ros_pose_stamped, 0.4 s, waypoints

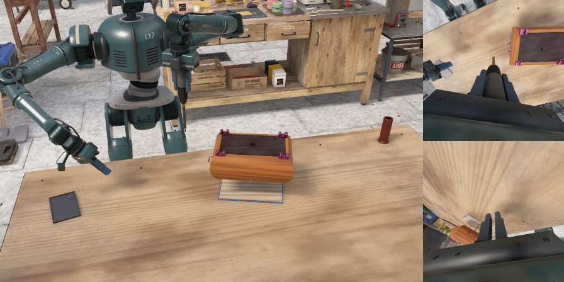R 494 -155 111, 10 63 -77, -74 -47 -48, 8. L 510 140 418, 0 0 -100, 54 84 0, 32. Base. Camera 1783 12 994, -84 15 -53, 19 98 -3
right_pose: {position: {x: 0.4936, y: -0.1552, z: 0.1108}, orientation: {x: -0.853, y: 0.396, z: 0.092, w: 0.326}}
right_gripper: {position: 0.0081}
left_pose: {position: {x: 0.5097, y: 0.1401, z: 0.4175}, orientation: {x: 0.279, y: 0.960, z: -0.001, w: 0.001}}
left_gripper: {position: 0.0319}
base: {forward: 0.0000, left: 0.0000, turn_left: 0.000}

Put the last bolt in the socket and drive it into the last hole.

right_pose: {position: {x: 0.4893, y: -0.2206, z: 0.0813}, orientation: {x: -0.717, y: 0.651, z: 0.107, w: 0.224}}
right_gripper: {position: 0.0090}
left_pose: {position: {x: 0.5094, y: 0.1400, z: 0.4179}, orientation: {x: 0.278, y: 0.960, z: -0.001, w: 0.000}}
left_gripper: {position: 0.0000}
base: {forward: 0.0000, left: 0.0002, turn_left: 0.000}
